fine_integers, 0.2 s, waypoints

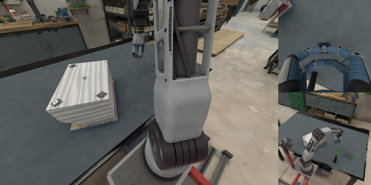R 792 -268 130, 0 2 -100, 58 -81 -2, 11, tips 18 -14 131, 18 13 131, -18 6 129, -18 -6 130. Base. Camera 312 138 430, 53 -45 -72, -65 -76 0
79225,-26760,12968,-29684,-9521,-89,1082,1841,-1376,13058,1842,1306,13052,-1842,622,12946,-1842,-603,12970,0,0,0

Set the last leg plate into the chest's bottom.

81039,-22914,14268,-28022,-13539,-151,0,1841,-1003,12854,1842,731,12798,-1842,289,12750,-1842,-234,12767,4,16,1
